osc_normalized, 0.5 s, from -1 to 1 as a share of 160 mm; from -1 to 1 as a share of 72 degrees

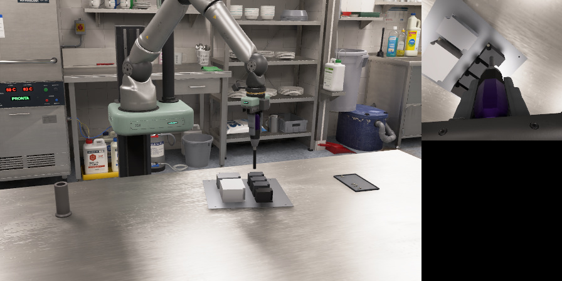R 455 329 204, 4 2 -100, -52 85 0, 31. Base. Camera 1755 -285 595, -90 31 -29, 32 95 2

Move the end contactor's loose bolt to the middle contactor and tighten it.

[-0.166, -0.134, -0.015, 0.027, -0.043, 0.002, 0.62, 0.000, 0.000, 0.000]
